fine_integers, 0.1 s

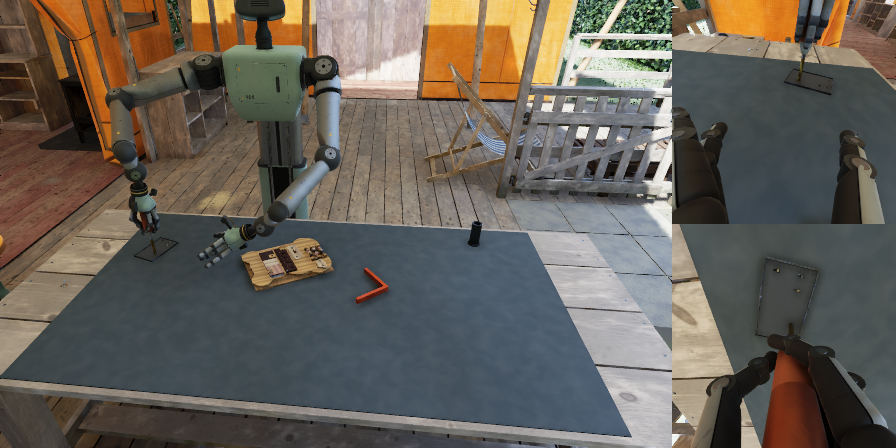R 469 -421 125, 4 -5 -100, 4 100 -5, 25, tips 0 -14 143, 23 -8 143, 0 28 148, -23 -1 145. L 516 -157 89, 0 -91 -42, -100 0 0, 126, tips 0 76 145, 23 -102 130, 0 -74 147, -23 -102 129. Base. Camera 1806 425 987, -85 -7 -52, -8 100 0
46864,-42111,12531,632,31038,-804,2452,0,-1401,14281,2303,-822,14307,0,2820,14786,-2303,-115,14544,51561,-15704,8856,15143,-15196,9711,12610,0,7612,14537,2303,-10190,12986,0,-7382,14679,-2303,-10248,12903,0,0,0

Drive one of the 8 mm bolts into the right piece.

48560,-41668,12499,-4208,30607,-670,964,0,1339,12530,2303,-1090,14226,0,-102,13720,-2303,-207,14541,51588,-15720,8840,15141,-15197,9710,12610,0,7606,14541,2303,-10332,12827,0,-7381,14681,-2303,-10250,12900,0,-11,-1
